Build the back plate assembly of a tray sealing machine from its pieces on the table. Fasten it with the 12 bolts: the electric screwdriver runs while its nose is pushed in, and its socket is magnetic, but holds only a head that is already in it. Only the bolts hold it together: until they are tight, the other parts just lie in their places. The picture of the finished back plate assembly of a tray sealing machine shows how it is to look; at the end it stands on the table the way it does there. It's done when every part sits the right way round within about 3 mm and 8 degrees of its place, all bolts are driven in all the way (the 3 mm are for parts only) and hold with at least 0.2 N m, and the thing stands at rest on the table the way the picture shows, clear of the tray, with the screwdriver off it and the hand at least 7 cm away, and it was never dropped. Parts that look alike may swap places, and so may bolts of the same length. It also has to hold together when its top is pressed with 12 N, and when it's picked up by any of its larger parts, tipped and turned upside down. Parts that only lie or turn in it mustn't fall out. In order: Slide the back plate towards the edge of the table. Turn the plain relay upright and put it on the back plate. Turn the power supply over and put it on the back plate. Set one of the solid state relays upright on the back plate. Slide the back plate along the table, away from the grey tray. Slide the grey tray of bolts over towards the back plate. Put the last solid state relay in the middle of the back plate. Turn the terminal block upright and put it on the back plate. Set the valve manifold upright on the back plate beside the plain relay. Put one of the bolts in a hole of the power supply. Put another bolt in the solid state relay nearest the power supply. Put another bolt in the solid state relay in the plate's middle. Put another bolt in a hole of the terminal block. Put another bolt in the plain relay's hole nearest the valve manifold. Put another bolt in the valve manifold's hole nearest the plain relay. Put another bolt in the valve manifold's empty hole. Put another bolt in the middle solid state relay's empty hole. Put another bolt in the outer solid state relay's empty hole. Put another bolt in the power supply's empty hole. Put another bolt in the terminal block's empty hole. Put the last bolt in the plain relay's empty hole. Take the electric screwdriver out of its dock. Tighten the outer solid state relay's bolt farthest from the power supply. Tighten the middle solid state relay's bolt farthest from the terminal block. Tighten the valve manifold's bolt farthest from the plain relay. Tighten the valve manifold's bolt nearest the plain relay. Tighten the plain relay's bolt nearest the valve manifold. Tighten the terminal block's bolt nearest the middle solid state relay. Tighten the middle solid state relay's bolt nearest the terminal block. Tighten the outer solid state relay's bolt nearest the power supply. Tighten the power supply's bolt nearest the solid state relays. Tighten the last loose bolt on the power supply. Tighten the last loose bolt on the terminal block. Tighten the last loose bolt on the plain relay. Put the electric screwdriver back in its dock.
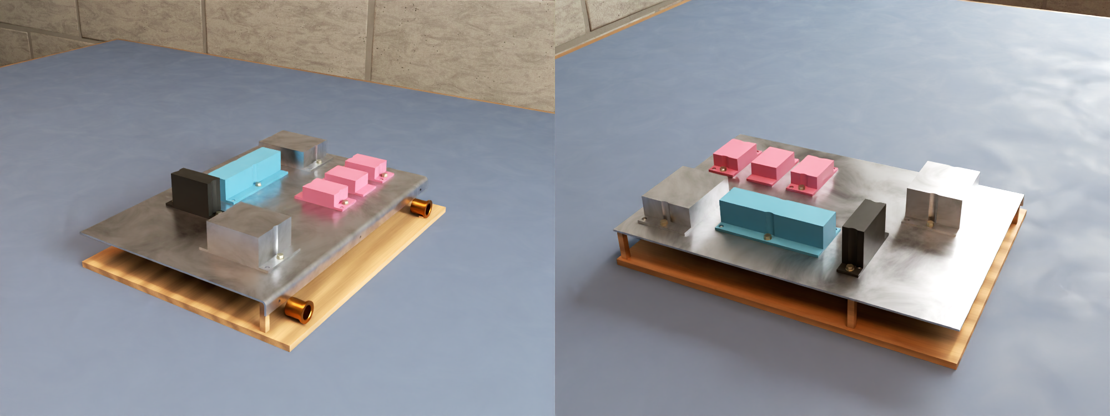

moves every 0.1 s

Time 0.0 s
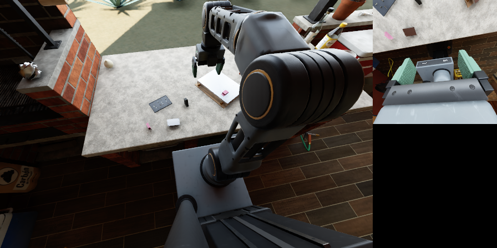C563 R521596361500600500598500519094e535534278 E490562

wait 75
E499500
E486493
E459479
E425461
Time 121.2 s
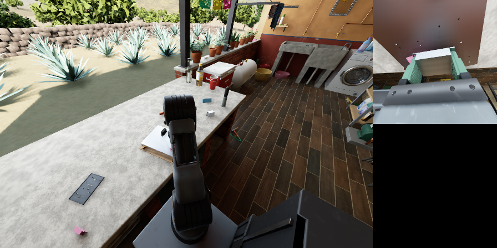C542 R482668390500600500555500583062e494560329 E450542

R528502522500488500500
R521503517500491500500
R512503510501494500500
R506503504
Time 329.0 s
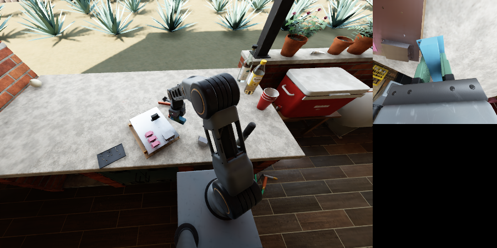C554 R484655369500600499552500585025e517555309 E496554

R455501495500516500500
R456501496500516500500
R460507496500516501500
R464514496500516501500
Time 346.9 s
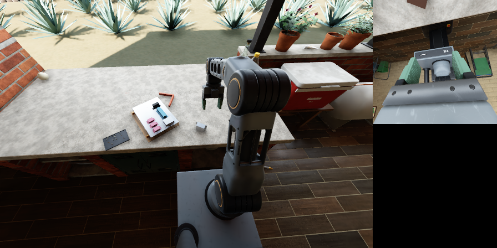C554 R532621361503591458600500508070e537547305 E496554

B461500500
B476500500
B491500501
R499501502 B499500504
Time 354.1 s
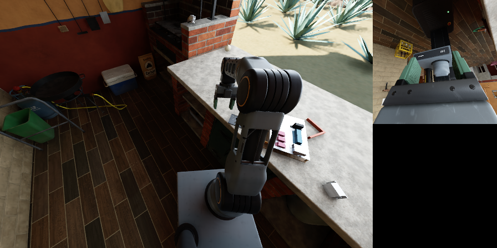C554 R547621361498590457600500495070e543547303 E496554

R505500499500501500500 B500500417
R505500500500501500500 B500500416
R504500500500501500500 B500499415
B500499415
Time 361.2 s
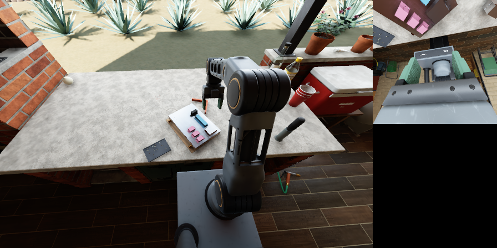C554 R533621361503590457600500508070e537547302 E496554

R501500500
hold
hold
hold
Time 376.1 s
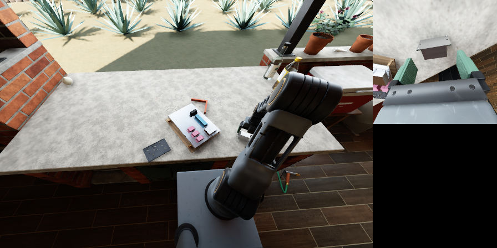C554 R591663349500600499590500457088e563550301 E496554

R500506500
R500511500
R500516500
R500521499
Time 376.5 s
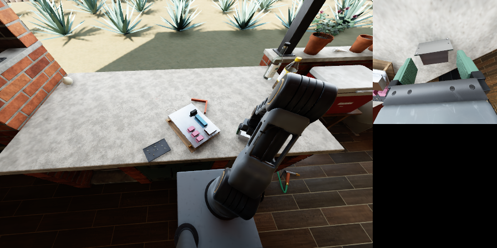C554 R591669349500600499590500457088e564552304 E496554

R500524499501501500500
R500523500
R500519500
R500513500
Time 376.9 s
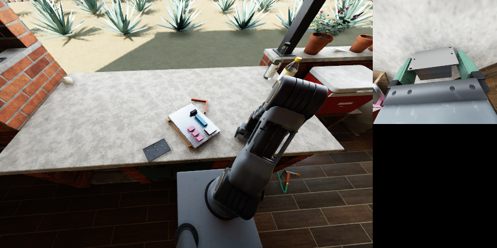C554 R591677348500600500590500456088e567557309 E496554

R500508500
hold
R500501500500500500460
R500500500500500500460
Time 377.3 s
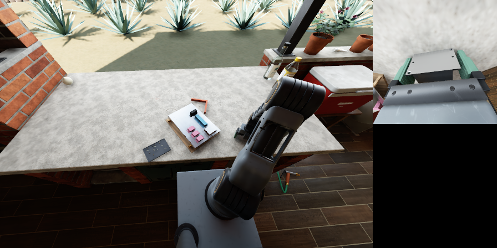C554 R591680348500600500590500456088e568558310 E496554

R500500500500500500460
R500500500500500500460
R500500500500500500460
R500500500500500500460
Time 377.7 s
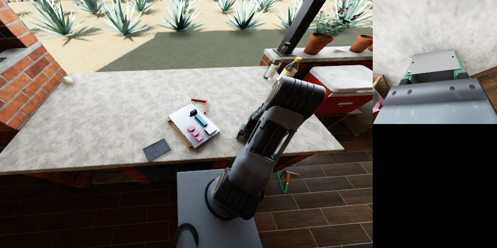C554 R591680348500600500590500456056e568558310 E496554

R500500500500500500460
R500500500500500500490
R500499500500500500490
R500498499500500500490
R500496499500498500500
R500494500500494500500
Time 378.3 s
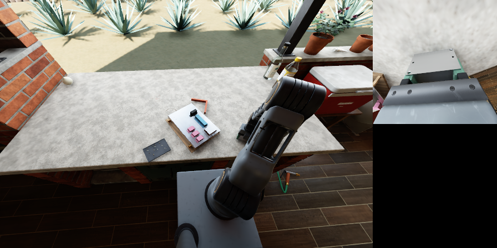C554 R591679348500600500590500457056e568558309 E496554

R501493500500489500500
R501493500500483500500
R502495499500479500500
R502498500500476500500
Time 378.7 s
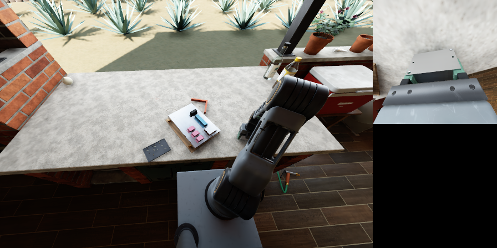C554 R592677348500600500598500480056e567556308 E496554

R502500500500474500500
R501501500500476500500
R501502500500480500500
R501504500500485500500
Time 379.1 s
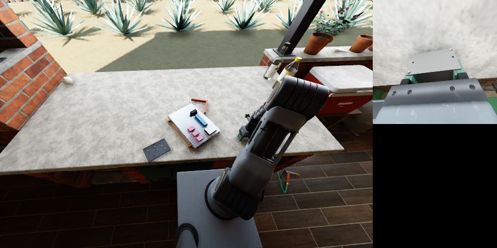C554 R593677348499600500599501515056e568557308 E496554

R501505500500491500500
R501504500500496500500
R500503500
hold
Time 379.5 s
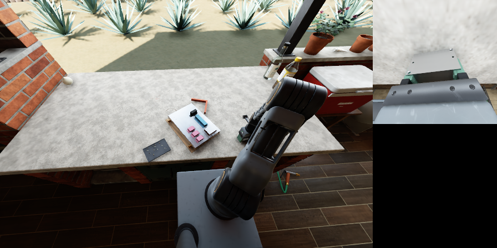C554 R593680348499600500597501524056e569558310 E496554

hold
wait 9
R500500500500499500533
hold
hold
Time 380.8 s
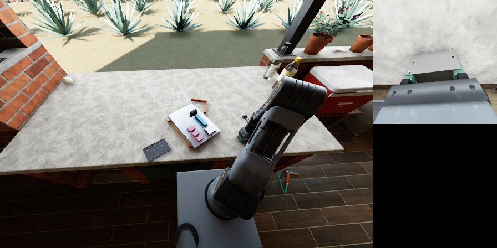C554 R593680348500600500597500524056e569558310 E496554

hold
hold
hold
hold
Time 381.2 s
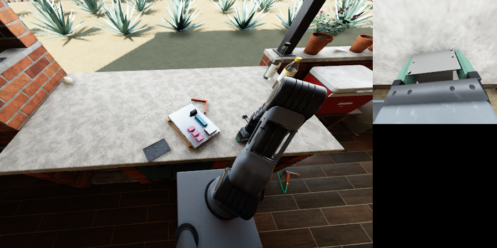C554 R593680348500600500597501524084e569558310 E496554

hold
hold
R500499500502500500500
R500498500503500500500
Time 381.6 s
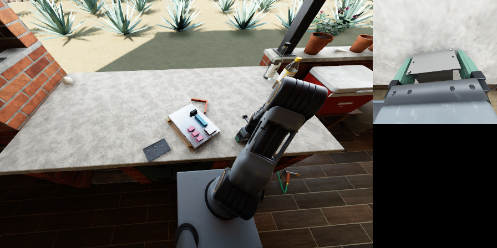C554 R593679348499600501597500524089e569558309 E496554

R500496500507500502500
R499496500510500503500
R500496501514500503500
R500497501515500504500
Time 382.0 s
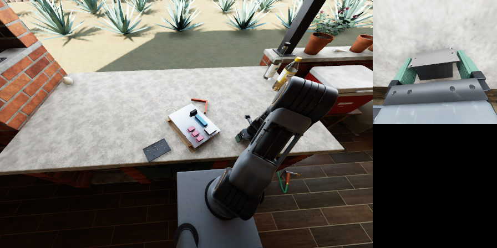C554 R593678348495598518597500524089e570556306 E496554

R501497500515500504500
R500497501515500504500
R499497501516500504500
R500497501517500504500
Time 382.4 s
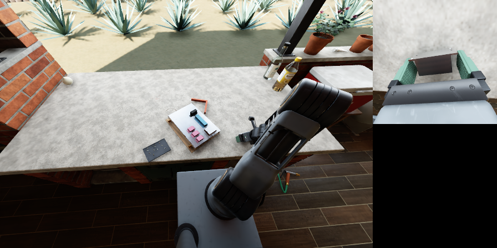C554 R592677348489591540597501524089e573555302 E496554

R501498502516500503500
R501499502514500502500
R500500501510500502500
R500501501507500501500
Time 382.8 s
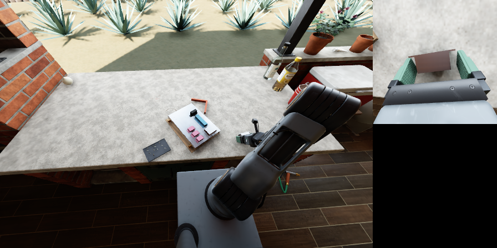C554 R593676349486582556597500524089e577556300 E496554

hold
hold
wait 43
R500500500500500500460
R500500500500500500460
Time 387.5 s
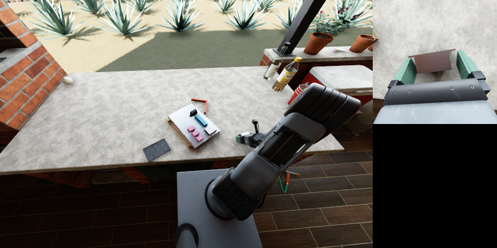C554 R593677349486581557597500524089e578557300 E496554

R500500500500500500460
R500500500500500500460
R500500500500500500460
R501500500500500500490
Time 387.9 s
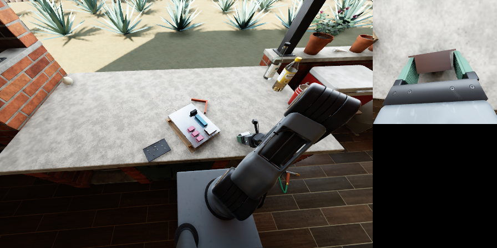C554 R593677349486581557597500524075e578557300 E496554

R500499500500500500490
R500498500499500500460
R499497500498499500460
R500500500500500500460
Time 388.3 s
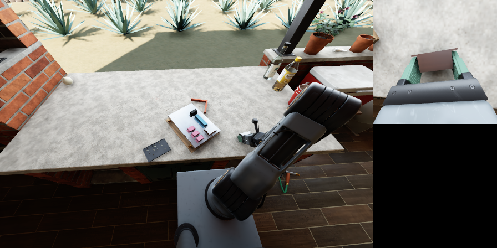C554 R593676349486582556597500525062e578556300 E496554

R500502500501501500460
R499502499501500500460
R499501500500500500460
R499501500500500500460
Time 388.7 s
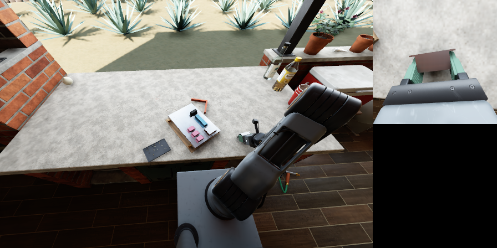C554 R593676349486581557597500524056e578556300 E496554

R499501500500500500490
R499501500500500500490
R499501500500500500490
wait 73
R500500500
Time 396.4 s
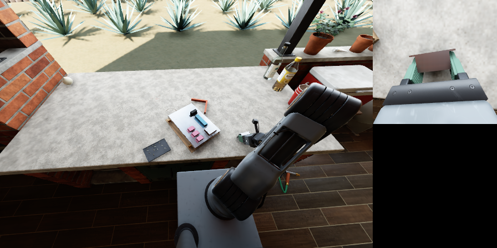C554 R593676349486581557597500524056e578556300 E496554

R500498500499500500500
R500496500497499499500
R500494500494498498500
R499494499490498498500
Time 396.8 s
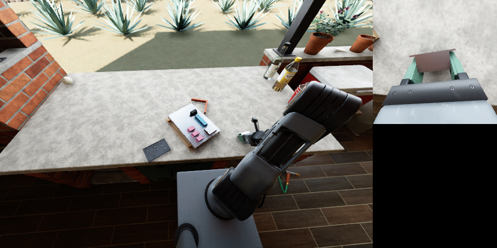C554 R592674349486585551597500526056e576555299 E496554

R500495499486497497500
R501496499484496496500
R501497500484496495500
R501498500484497495500
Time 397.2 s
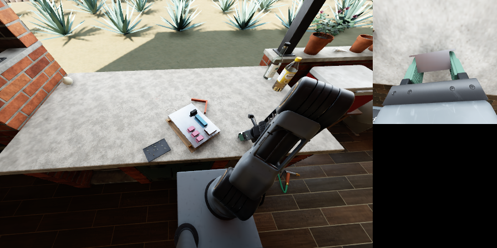C554 R592673349489594532595501531056e571553300 E496554

R501498500484497494500
R501499499482496494500
R500499498480495493500
R500499499478495492500
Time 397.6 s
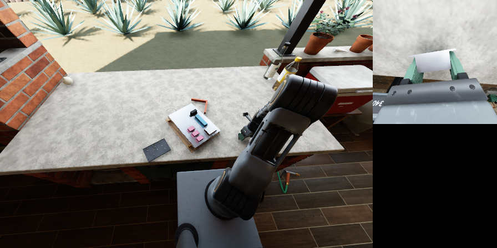C554 R593673348499600501593501538056e567554305 E496554

R501498499476495490500
R501498499475495489500
R501498499476495489500
R500498499476494488500
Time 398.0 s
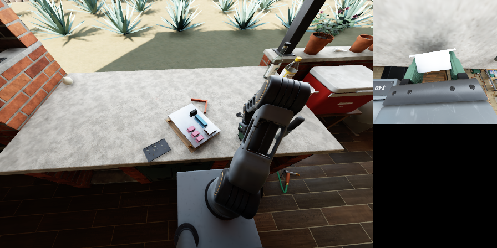C554 R593672348516593467590500545056e564560314 E496554

R500498500475494487500
R500498500476495487500
R500499500477495488500
R500500500480495489500
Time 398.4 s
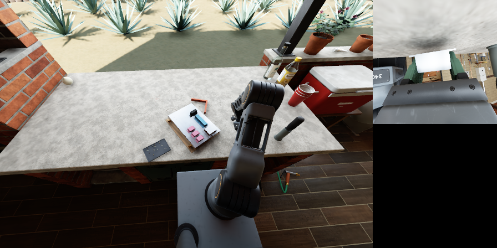C554 R593671348534574442586500551056e560570325 E496554

R499504501484496491500
R499507500489497493500
R500509500494498496500
R500508499
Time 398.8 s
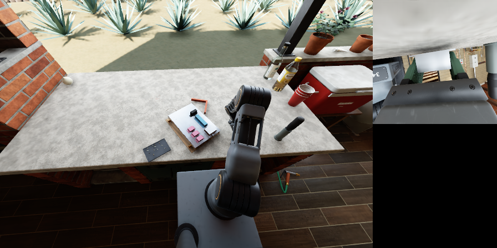C554 R593675349545558432583500555056e558579331 E496554

R500506500
R500504500
hold
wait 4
R500500500500500500533
